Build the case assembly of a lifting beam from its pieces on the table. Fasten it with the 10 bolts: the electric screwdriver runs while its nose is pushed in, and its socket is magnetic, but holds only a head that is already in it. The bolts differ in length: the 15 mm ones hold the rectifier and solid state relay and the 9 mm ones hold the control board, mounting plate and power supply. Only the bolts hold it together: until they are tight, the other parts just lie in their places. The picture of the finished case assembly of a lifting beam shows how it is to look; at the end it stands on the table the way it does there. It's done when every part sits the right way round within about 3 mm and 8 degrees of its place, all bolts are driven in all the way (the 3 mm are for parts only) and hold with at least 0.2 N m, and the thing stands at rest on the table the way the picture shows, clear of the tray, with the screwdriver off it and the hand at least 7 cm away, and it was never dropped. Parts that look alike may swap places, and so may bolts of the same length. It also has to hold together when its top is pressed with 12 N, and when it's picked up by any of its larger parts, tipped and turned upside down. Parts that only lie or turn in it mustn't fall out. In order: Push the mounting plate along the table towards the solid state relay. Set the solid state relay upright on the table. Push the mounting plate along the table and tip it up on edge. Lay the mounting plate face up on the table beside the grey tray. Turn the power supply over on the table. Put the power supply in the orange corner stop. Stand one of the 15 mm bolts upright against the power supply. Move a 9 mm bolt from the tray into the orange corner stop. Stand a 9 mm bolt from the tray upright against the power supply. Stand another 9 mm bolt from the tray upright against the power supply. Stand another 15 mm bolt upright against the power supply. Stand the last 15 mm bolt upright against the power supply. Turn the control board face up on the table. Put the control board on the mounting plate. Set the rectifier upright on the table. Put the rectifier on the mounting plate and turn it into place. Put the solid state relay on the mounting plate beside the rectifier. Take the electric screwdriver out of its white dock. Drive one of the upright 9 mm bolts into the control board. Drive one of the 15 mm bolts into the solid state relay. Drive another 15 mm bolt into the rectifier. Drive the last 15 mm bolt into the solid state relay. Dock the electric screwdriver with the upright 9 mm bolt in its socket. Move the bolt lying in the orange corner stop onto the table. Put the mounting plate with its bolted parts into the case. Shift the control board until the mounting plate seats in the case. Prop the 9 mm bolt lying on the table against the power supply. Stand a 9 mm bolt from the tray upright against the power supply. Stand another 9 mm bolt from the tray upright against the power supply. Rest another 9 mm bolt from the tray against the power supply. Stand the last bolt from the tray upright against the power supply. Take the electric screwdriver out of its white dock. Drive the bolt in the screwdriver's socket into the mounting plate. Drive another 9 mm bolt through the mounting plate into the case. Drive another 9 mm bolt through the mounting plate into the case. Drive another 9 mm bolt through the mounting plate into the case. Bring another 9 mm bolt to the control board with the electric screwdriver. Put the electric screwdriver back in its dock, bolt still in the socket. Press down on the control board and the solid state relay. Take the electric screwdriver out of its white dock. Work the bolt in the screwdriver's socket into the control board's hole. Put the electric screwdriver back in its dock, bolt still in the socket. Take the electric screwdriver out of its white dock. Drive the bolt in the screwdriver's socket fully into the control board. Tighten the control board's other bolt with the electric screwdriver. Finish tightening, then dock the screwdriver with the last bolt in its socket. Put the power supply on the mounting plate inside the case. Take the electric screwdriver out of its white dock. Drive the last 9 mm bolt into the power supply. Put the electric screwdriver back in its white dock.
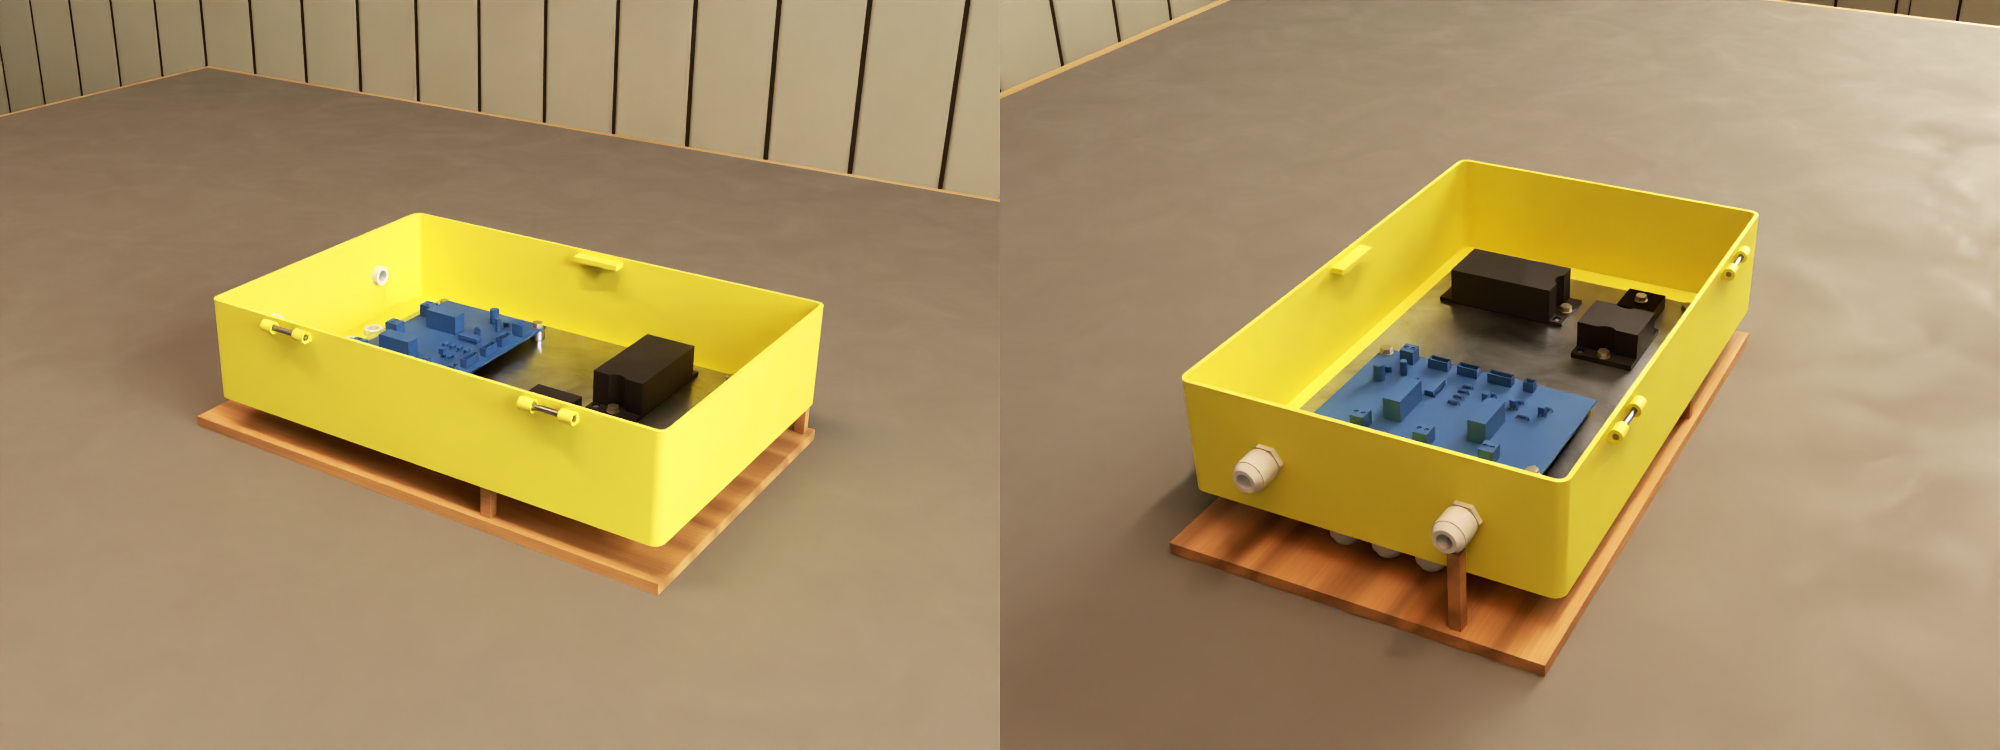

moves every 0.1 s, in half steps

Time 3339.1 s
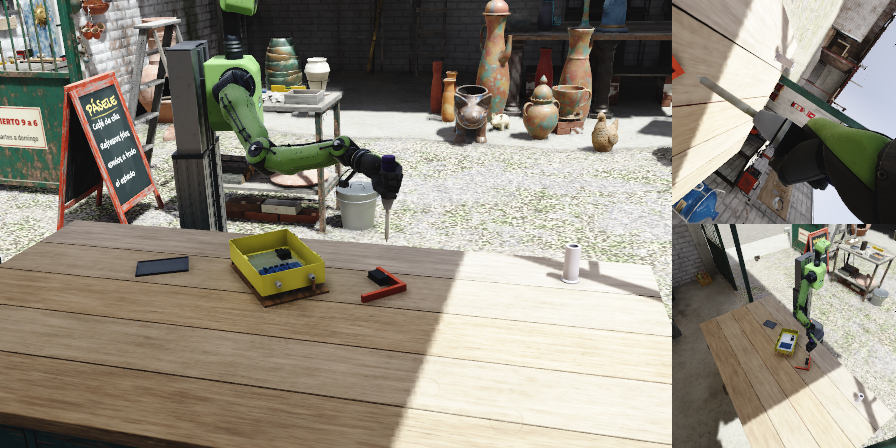C521 R530635655503512401599514505000t536562603i519535571m505534571r491530566e444634740

R486500493502502499500 B500500485
R457500474502506499500 B500500468
R421500455500512500500t499503499 B500500451
R399502450500514500500 B500500438
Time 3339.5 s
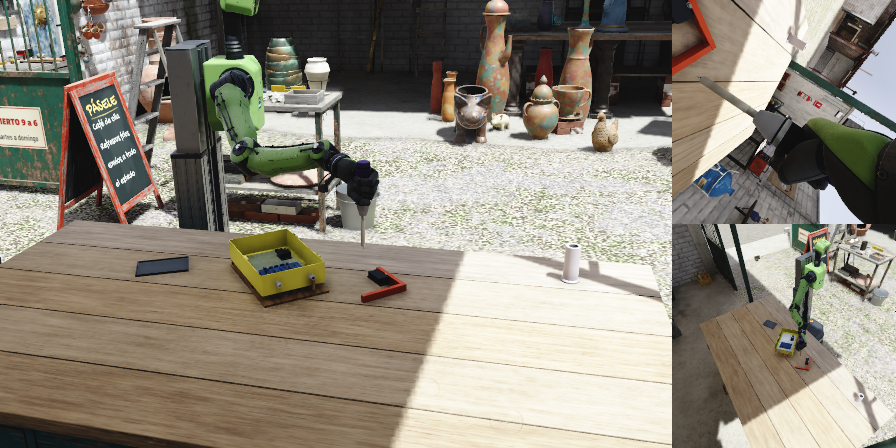C521 R505635640490512401599514492000t535563603i519535571m506534570r491530566e429632734

R402502460500512500500i502511486 B500500431
R422502475502510499500 B500500427
R453502489502506499500 B500500428
R485502501 B500500434
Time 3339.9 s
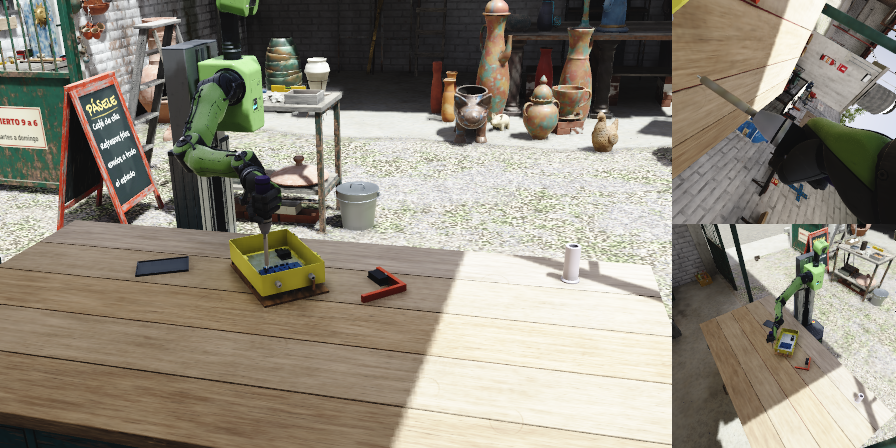C521 R441635619464511408593513465000t536562604i519535571m506534570r491530566e391626729

R517502508503498501500 B500500444
R553502513503494501500m500509486 B500500457
R584500513504490500500 B500500473
R611498514504488500500
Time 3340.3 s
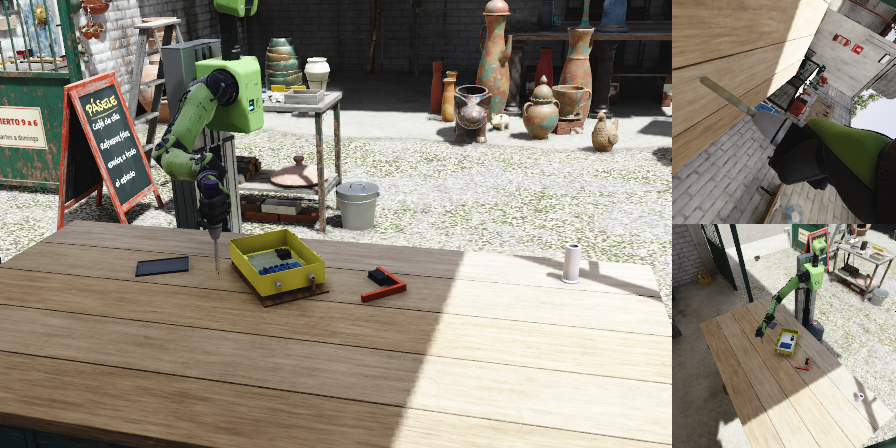C521 R418635616455511412589514456000t536562604i519535571m506534570r491530566e380629731

R616496516504486500500
R598496516502486499500
R561496511502490499500
R528500507
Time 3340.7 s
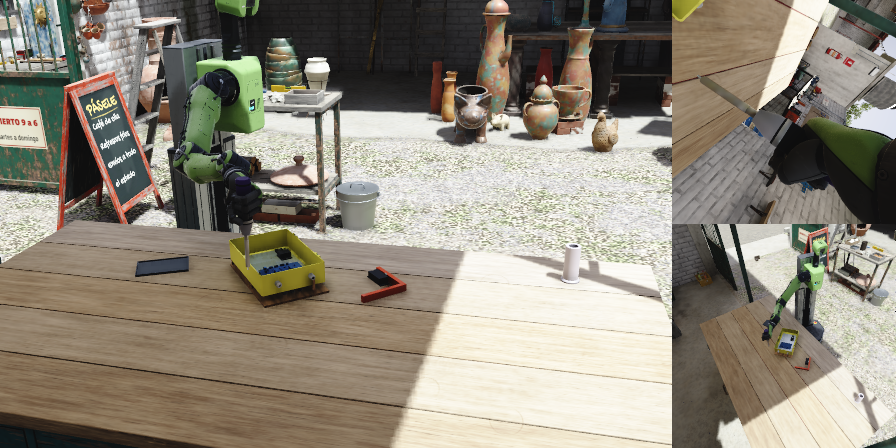C521 R437634619462512408592514464000t536562604i519535571m506534570r491530566e394633731

Rm499509487
hold
hold
Ri502511486m500509487
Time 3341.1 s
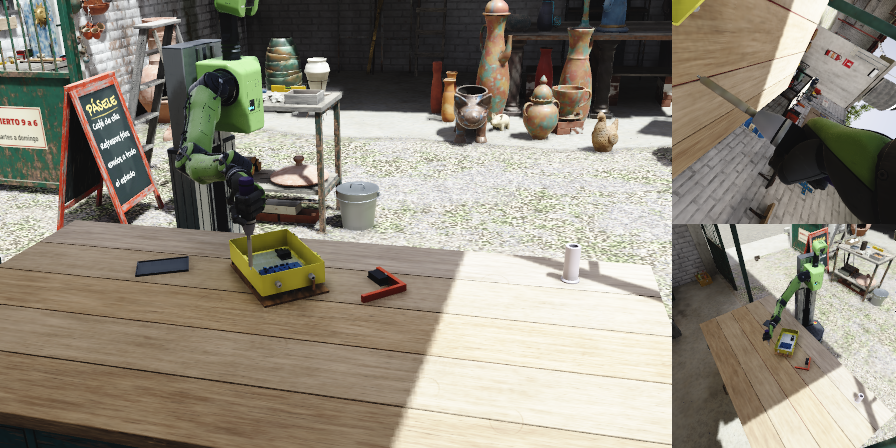C521 R438635619463512408592514464000t536562604i519535571m505534570r491530566e395634731

Rr498511487
R501496502
hold
R501498502
hold
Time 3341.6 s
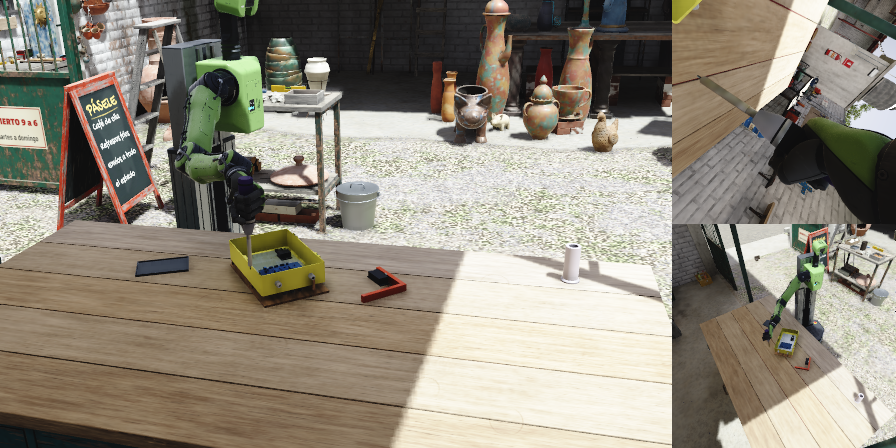C521 R438634619462512408592514464000t536562604i519535571m505534570r491530566e394633731

R513500509502498499500
R530496521500494500500r499511488
R548494537500490500500m500509488
R560494547501488502500
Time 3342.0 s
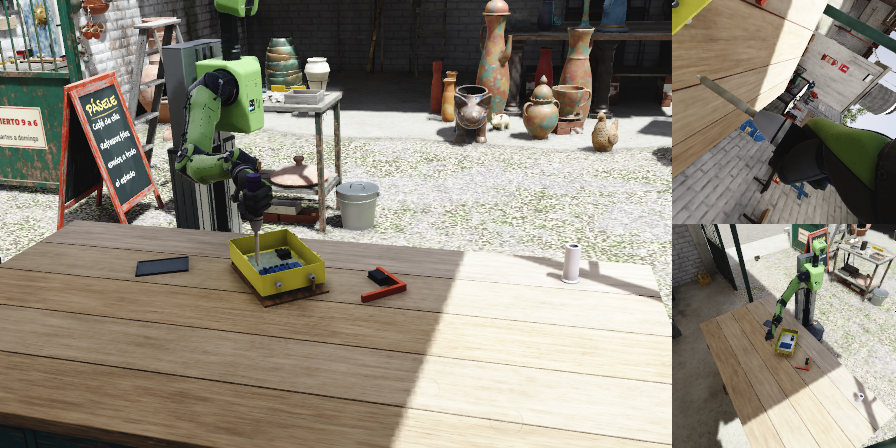C521 R444634623467511406594514468000t536562604i520535571m505534570r491530566e394635732

R568496554501488502500
R573496561500486500500
R575500569502484499500
R570504573502484499500i503511486
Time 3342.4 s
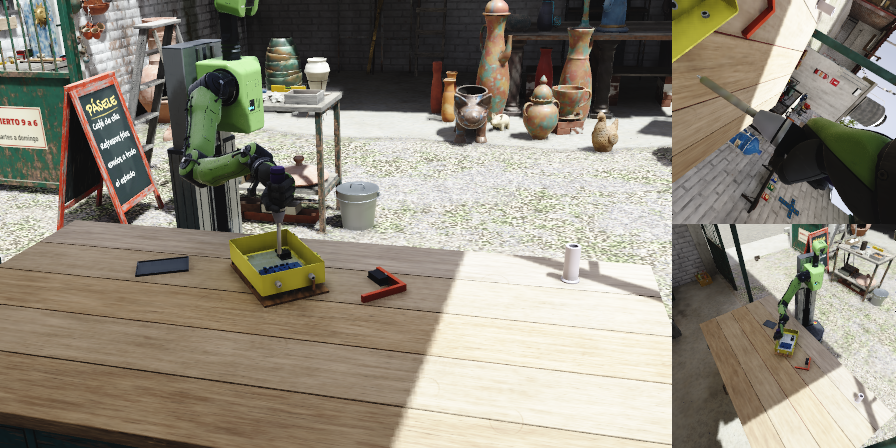C521 R459633636476511404596515478000t536562604i520535571m505534571r491530566e396640735

R565510576502484499500r499511487
R558516576501482497500
R551526571503482496500
R540536556504484498500i502511486
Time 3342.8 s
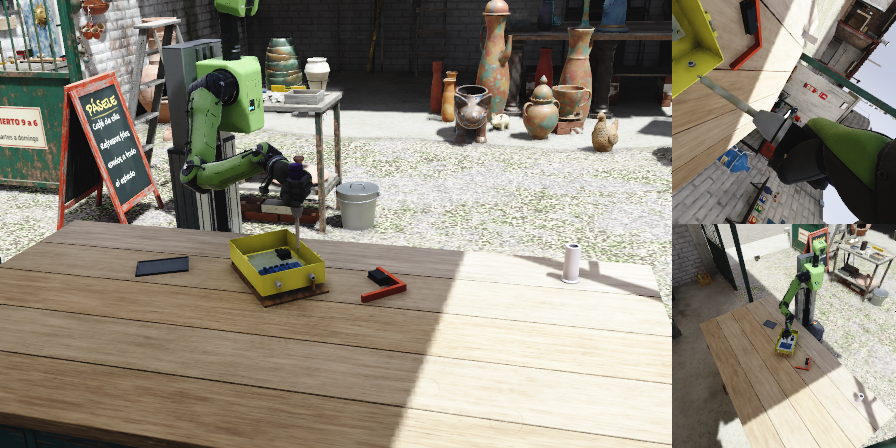C521 R470637650488511401598514489000t536562604i520535571m505534571r491530566e395646739

R530546539504486498500
R517550521502488499500
R509544509502492499500
R505536506502494499500r500511487
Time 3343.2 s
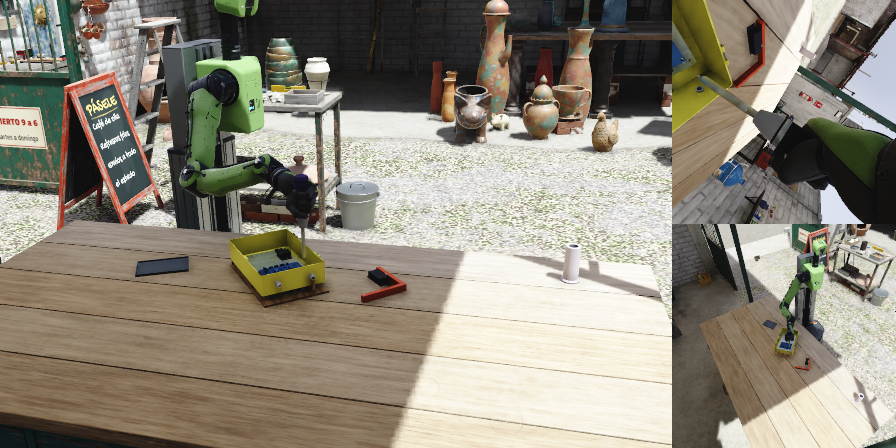C521 R473646653495511401599513496000t536562604i520535571m505534571r491530566e394650742

R503526507502496499500
R503520507503496501500m500509488
R503514505r499511487
hold
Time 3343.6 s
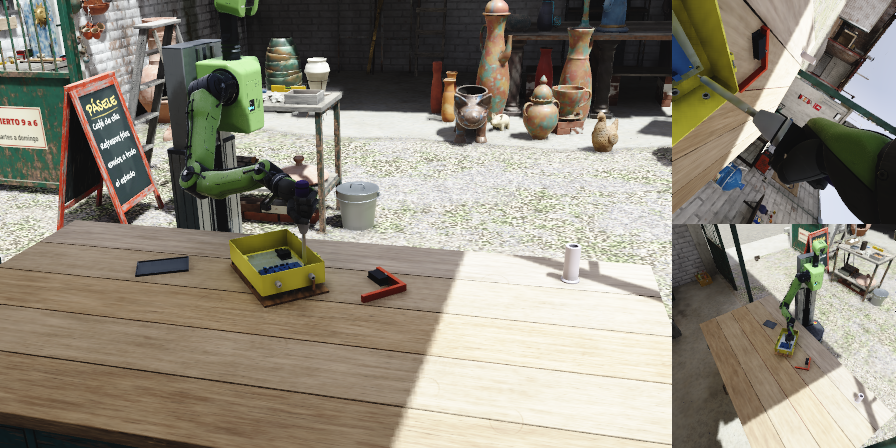C521 R474650653497512401599514498000t536562604i520535571m506534571r492530566e394652743

hold
Ri501511486
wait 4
Rr498511487
hold
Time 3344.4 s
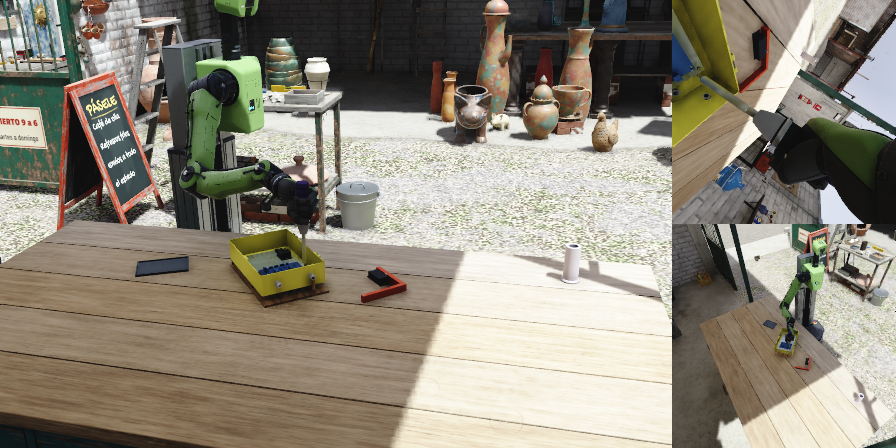C521 R474650653497512401599514498000t536562603i519535571m505534571r491530566e394652743

Ri502511486
hold
hold
Rr499511487
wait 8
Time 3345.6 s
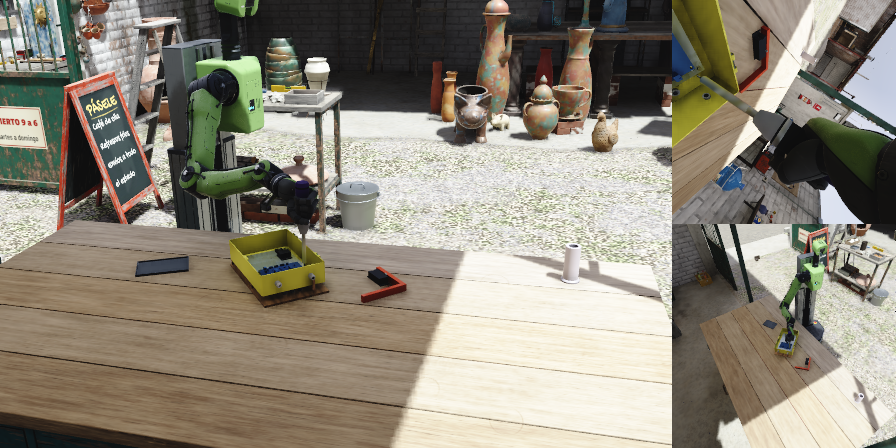C521 R474650653497512401599514498000t536562604i520535571m505534571r491530566e394652743

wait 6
Rr500511487
hold
hold
hold
Rr499511487
hold
